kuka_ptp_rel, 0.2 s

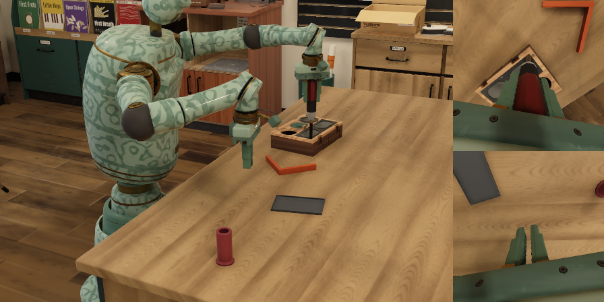R joints 99 79 -78 114 134 -121 -93, 440 -401 178, 0 0 -100, -18 -98 0, 9. L joints 108 16 -86 65 134 -121 12, 613 99 206, 0 1 -100, -99 -17 0, 31. Torso joints 228. Base. Camera 593 -1972 855, -12 92 -38, 99 12 -3

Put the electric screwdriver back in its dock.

R: PTP_REL {A1 0.01, A2 0.14, A3 0.02, A4 0.17, A5 0.00, A6 0.04, A7 0.01}
R: GRIP(9.5)
L: PTP_REL {A1 0.86, A2 -0.03, A3 -0.05, A4 -0.16, A5 1.06, A6 -0.74, A7 0.38}
L: GRIP(18.3)
